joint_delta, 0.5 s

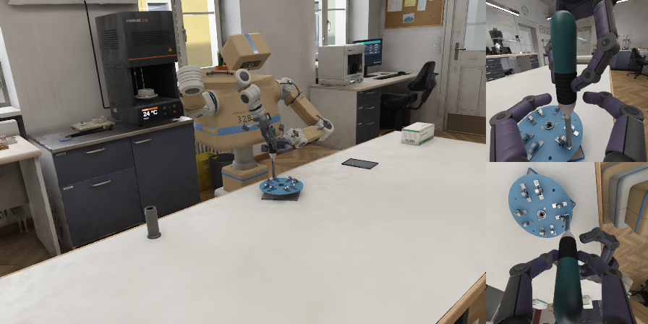R joints 128 35 -104 124 -58 19 27, 357 -126 192, 12 34 -93, -94 34 1, 24, tips 0 -19 145, 0 21 146. L joints 45 20 -86 115 16 -21 129, 356 -125 163, 43 -90 1, -90 -43 0, 44, tips 0 31 130, 0 -30 130. Torso joints 400. Base. Camera 1536 -1216 643, -75 59 -31, 63 77 -7

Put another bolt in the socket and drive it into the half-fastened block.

R500500500499500502499485t500527487i500460477 L504484504483494498505492t500493500i500505500 B500500500
